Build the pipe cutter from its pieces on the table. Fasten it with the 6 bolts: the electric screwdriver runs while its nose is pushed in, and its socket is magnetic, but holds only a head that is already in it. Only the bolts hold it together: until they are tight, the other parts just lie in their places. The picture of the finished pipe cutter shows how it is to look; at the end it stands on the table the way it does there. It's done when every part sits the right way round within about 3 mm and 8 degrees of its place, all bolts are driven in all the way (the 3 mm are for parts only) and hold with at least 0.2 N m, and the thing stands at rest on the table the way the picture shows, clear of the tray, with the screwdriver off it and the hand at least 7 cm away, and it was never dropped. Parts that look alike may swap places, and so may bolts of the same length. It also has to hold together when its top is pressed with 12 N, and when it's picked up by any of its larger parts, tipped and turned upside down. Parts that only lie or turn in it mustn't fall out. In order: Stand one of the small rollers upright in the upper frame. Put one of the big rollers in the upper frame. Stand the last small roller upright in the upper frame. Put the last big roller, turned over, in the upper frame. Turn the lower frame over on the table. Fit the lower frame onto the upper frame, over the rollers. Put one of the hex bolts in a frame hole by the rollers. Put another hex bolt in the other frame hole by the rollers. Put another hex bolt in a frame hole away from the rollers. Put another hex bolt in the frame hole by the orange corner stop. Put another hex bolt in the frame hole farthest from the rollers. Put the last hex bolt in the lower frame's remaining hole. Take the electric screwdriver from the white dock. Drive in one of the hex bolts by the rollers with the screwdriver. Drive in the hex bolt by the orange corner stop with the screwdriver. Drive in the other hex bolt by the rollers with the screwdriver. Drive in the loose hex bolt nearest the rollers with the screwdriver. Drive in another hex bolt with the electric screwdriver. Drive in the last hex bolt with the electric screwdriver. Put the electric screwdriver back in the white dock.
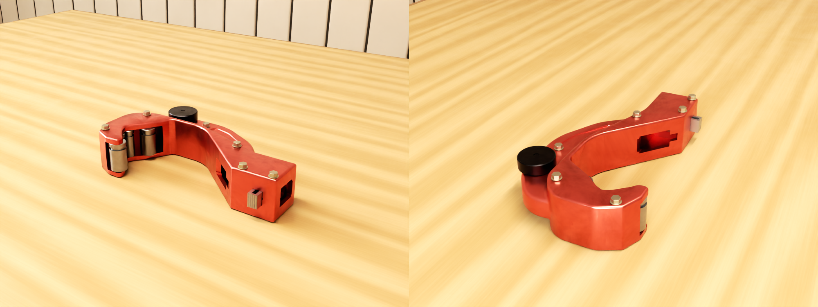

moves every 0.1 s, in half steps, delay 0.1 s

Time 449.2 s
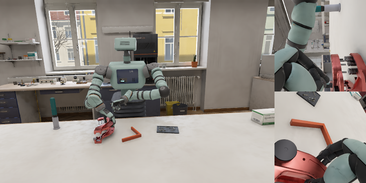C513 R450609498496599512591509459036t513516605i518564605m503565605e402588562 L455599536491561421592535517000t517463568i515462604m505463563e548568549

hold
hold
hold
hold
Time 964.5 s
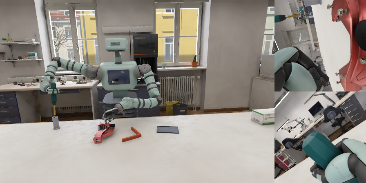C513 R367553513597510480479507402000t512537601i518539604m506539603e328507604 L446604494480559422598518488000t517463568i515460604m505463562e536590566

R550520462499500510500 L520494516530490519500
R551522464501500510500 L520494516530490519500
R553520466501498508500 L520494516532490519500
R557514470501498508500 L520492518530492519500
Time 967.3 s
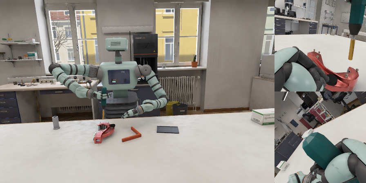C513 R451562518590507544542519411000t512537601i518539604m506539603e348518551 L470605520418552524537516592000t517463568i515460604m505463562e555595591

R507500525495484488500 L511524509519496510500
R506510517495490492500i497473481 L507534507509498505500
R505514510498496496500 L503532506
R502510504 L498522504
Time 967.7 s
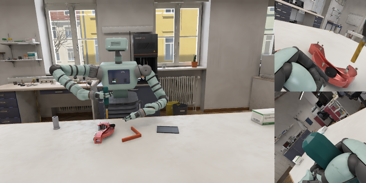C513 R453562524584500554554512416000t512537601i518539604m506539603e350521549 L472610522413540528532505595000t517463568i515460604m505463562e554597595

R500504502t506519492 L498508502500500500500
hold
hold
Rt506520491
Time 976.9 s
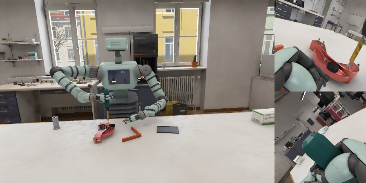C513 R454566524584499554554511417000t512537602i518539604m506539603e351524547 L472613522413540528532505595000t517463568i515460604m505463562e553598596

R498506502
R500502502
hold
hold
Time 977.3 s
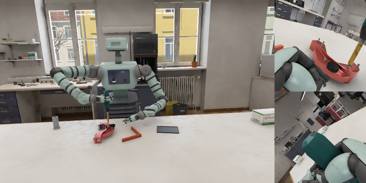C513 R454568524584499554554511417000t512537602i518539604m506539603e351526547 L472613522413540528532505595000t517463568i515460604m505463562e553598596

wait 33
R500498504
hold
R501496506
hold
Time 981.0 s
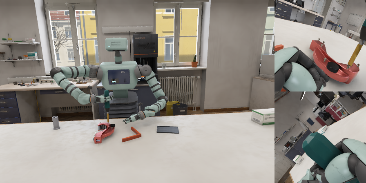C513 R454568524584499554554511417000t512537602i518539604m506539603e351526547 L472613522412540528532505595000t517463568i515460604m505463562e553598596

hold
hold
hold
hold
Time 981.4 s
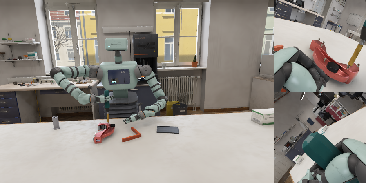C513 R454568525584499554554511417000t512537602i518539604m506539603e351526547 L472613522413540528532505595000t517463568i515460604m505463562e553598596

hold
hold
hold
hold
hold
hold
hold
hold
hold
hold
Rt508520490
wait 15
R500498502
R500500502
R500502502
R500504502
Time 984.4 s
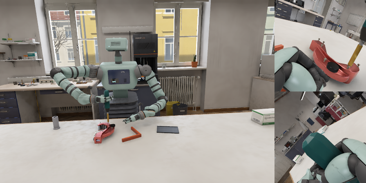C513 R454569524584499554554511417000t512537602i518539604m506539603e351526547 L472613522413540528532505595000t517463568i515460604m505463562e553598596

R498504504
R498502504
R500502502
R500502502
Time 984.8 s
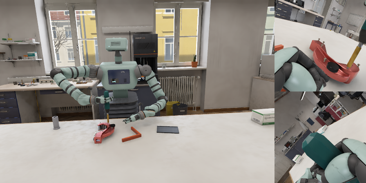C513 R453570524584499554554510417000t512537602i518539604m506539603e351527547 L472613522413540528532505595000t517463568i515460604m505463562e553598596

R500502502
R500502500
R500504502
hold
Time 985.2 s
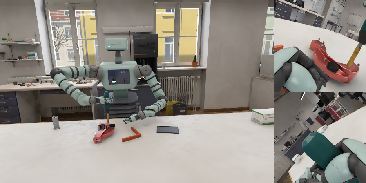C513 R454570524584500554554510417000t512537602i518539604m506539603e351528547 L472613522412540528532505595000t517463568i515460604m505463562e553598596

R500502502
R500502502
hold
R498502502
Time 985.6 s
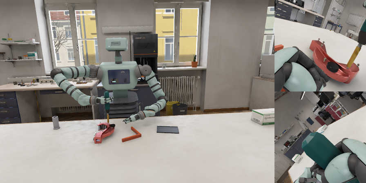C513 R454571525584500554554511417000t512537602i518539604m506539603e351528547 L472613522412540528532505595000t517463568i515460604m505463562e553598596

hold
R500504502
hold
hold
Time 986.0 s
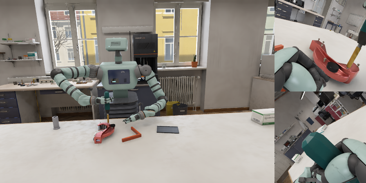C513 R454571525584500554554511417000t512537602i518539604m506539603e351528547 L472613522412540528532505595000t517463568i515460604m505463562e553598596

R498502500
hold
hold
hold
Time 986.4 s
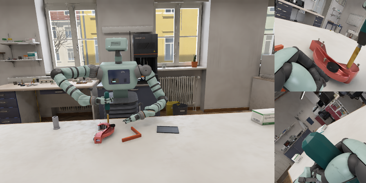C513 R454571525584501554554511417000t512537602i518539604m506539603e352528546 L472613522412540528532505595000t517463568i515460604m505463562e553598596

R498502502
hold
R500502502
R500504500
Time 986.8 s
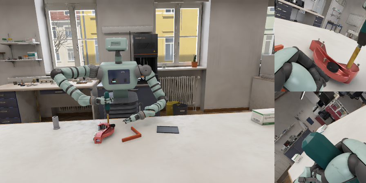C513 R454572525584501554554510417000t512537602i518539604m506539603e351528547 L472613522412540528532505595000t517463568i515460604m505463562e553598596

hold
R500502502
hold
R498502502
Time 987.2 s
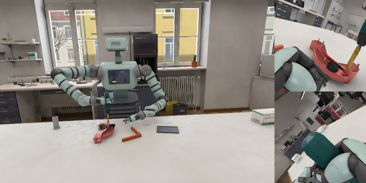C513 R454572525584501554554511417000t512537602i518539604m506539603e352528546 L472613522412540528532505595000t517463568i515460604m505463562e553598596

hold
hold
R500502500
R500504500
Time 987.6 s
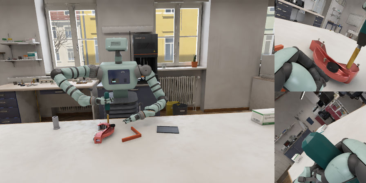C513 R454572525584501554554510417000t512537602i518539604m506539603e352529546 L472613522412540528532505595000t517463568i515460604m505463562e553598596

hold
hold
R500504502
hold
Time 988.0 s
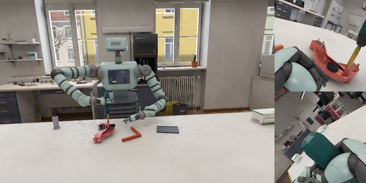C513 R454572525584501554554510417000t512537602i518539604m506539603e352529546 L472613522412540528532505595000t517463568i515460604m505463562e553598596

hold
R498504502
R498506500
hold
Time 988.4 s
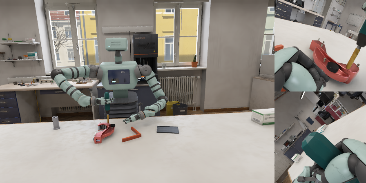C513 R454572525584501554554510417000t512537602i518539604m506539603e352529546 L472613522412540528532505595000t517463568i515460604m505463562e553598596

R500496502500500502500
hold
R500498500500500498500
hold
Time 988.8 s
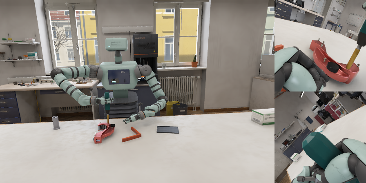C513 R454572524584502555554511417000t512537602i518539604m506539603e352528546 L472613522412540528532505595000t517463568i515460604m505463562e553598596

hold
hold
hold
hold
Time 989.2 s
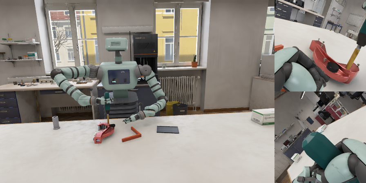C513 R454572524584502555554510417000t512537602i518539604m506539603e352528546 L472613522413540528532505595000t517463568i515460604m505463562e553598596

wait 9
R498502502
R498504502
R500504502
R500504502
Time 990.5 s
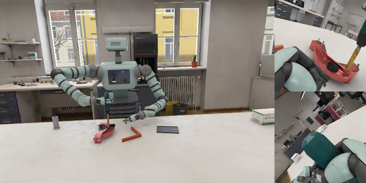C513 R454572525584502555554510417000t512537602i518539604m506539603e352529546 L472613522412540528532505595000t517463568i515460604m505463562e553598596

R500504502
R500504500
R500502502t508521490
hold
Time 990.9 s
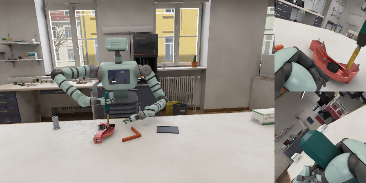C513 R454573525584502555555510417000t512537602i518538604m506539603e352529546 L472613522412540528532505595000t517463568i515460604m505463562e553598596

R500500502i497473481
hold
hold
Ri497476482
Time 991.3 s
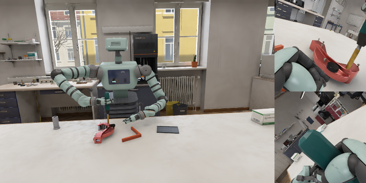C513 R454573525584502555554510417000t512537602i517536603m506539603e352529546 L472613522412540528532505595000t517463568i515460604m505463562e553598596

hold
hold
hold
hold
hold
Rt509522489
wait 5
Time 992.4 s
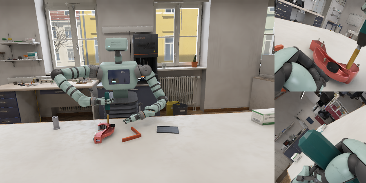C513 R454573525584502555554510417000t512537602i517536603m506539603e352529546 L472613522412540528532505595000t517463568i515460604m505463562e553598596

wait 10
R500502502
hold
R498502502
R500502502
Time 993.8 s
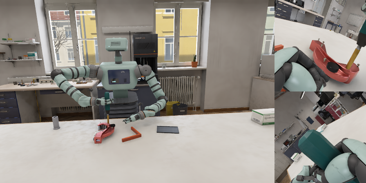C513 R454573525584502555554510417000t512537602i517536603m506539603e352529546 L472613522413540528532505595000t517463568i515460604m505463562e553598596

hold
hold
hold
Rt510522489
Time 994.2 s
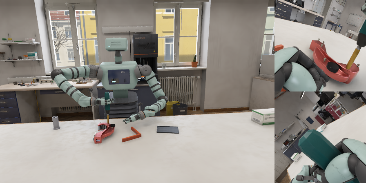C513 R454574525584502555554510417000t512537602i517536603m506539603e352529546 L472613522412540528532505595000t517463568i515460604m505463562e553598596

hold
hold
hold
hold
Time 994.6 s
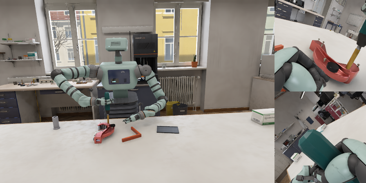C513 R454574525584502555554510417000t512537602i517536603m506539603e352529546 L472613522412540528532505595000t517463568i515460604m505463562e553598596

hold
hold
hold
hold
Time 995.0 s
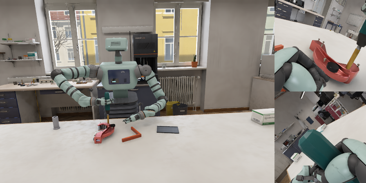C513 R454574525584502555554510417000t512537602i517536603m506539603e352529546 L472613522412540528532505595000t517463568i515460604m505463562e553598596

hold
hold
hold
hold
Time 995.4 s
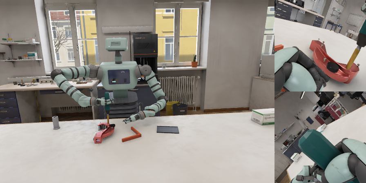C513 R454574525584502555554510417000t512537602i517536603m506539603e352529546 L472613522412540528532505595000t517463568i515460604m505463562e553598596

hold
hold
hold
hold
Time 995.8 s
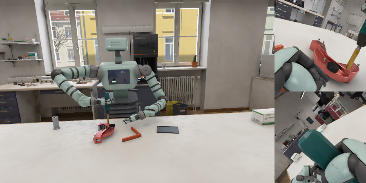C513 R454574525584502555554510417000t512537602i517536603m506539603e352529546 L472613522412540528532505595000t517463568i515460604m505463562e553598596

hold
hold
hold
hold
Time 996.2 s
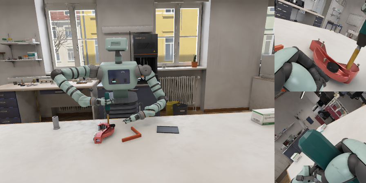C513 R454574525584502555554510417000t512537602i517536603m506539603e352529546 L472613522412540528532505595000t517463568i515460604m505463562e553598596

hold
hold
hold
hold
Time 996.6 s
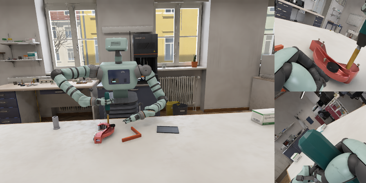C513 R454574525584502555554510417000t512537602i517536603m506539603e352529546 L472613522412540528532505595000t517463568i515460604m505463562e553598596

hold
hold
hold
hold
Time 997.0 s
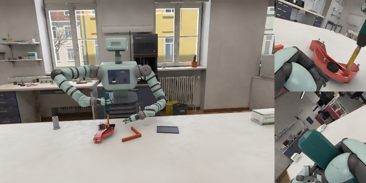C513 R454574525584502555554510417000t512537602i517536603m506539603e352529546 L472613522412540528532505595000t517463568i515460604m505463562e553598596

hold
hold
hold
hold
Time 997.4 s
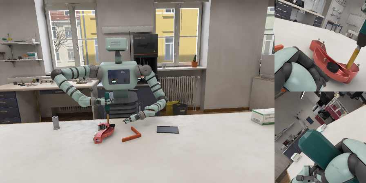C513 R454574525584502555554510417000t512537602i517536603m506539603e352529546 L472613522412540528532505595000t517463568i515460604m505463562e553598596

Rt511523489
hold
hold
hold
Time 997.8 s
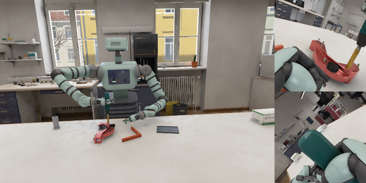C513 R454574525584502555554510417000t512536602i517536603m506539603e352529546 L472613522412540528532505595000t517463568i515460604m505463562e553598596

Rt511523488
hold
hold
hold
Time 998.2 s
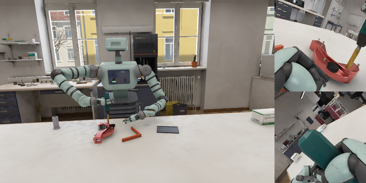C513 R454574525584502555554510417000t512537602i517536603m506539603e352529546 L472613522412540528532505595000t517463568i515460604m505463562e553598596

hold
hold
hold
hold
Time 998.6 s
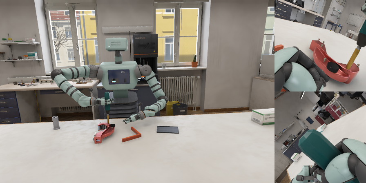C513 R454574525584502555554510417000t512537602i517536603m506539603e352529546 L472613522412540528532505595000t517463568i515460604m505463562e553598596

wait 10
L489494491494500501500
L476490478488500499500
L462488468482500498500
L451486459476500499500
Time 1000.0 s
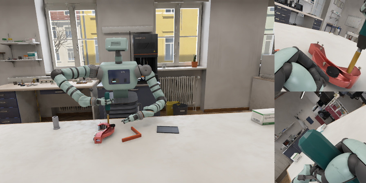C513 R454574525584502555554510417000t512537602i517536603m506539603e352529546 L469612519413542525532510594000t517463568i515460604m505463562e550598594

L449482453474500499500
L448480449474498499500
Ri497476483 L448480449472498499500
L451482451472498497500
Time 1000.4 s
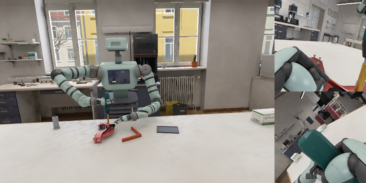C513 R454574525584502555554510417000t512537602i517536603m506539603e352529546 L457609507413546517533528590000t517463568i515460604m505463562e540599585

L451486451474498497500
Rt511523488 L453488451474498499500e451484455
Ri497474481 L461498458478498498500
L473510469482498498500
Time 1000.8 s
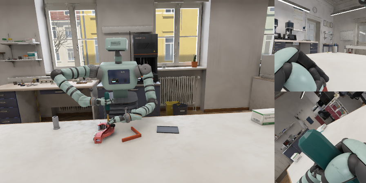C513 R454574525584502555554510417000t512537602i518538604m506539603e352529546 L446607496413549507533546583000t517463568i515460604m505463562e528598576

L484516484
L496516496496500500500
L502510502
L502502502
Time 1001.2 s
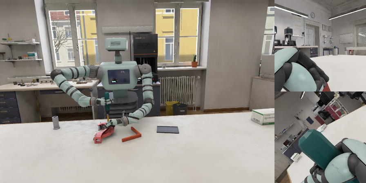C513 R454574525584502555554510417000t512537602i517536603m506539603e352529546 L443611493414550504533551580000t517463568i515460604m505463562e521597574

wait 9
Rt512523488
hold
hold
hold
hold
hold
hold
hold
L500504502
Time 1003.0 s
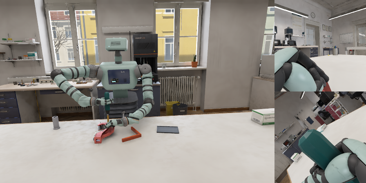C513 R454574525584502555554510417000t512537602i517536603m506539603e352529546 L443611493414550504533551580000t517463568i515460604m505463562e520597574

Ri497477483 L500510502
L502512502
L502508500
L500506502
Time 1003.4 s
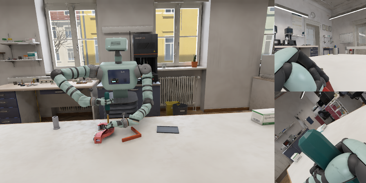C513 R454574525584502555554510417000t512537602i517536603m506539603e352529546 L444614493414550504533551580000t517463568i515460604m505463562e519597574

L500506502
L502504502i499497501
L502506502502498498500
hold
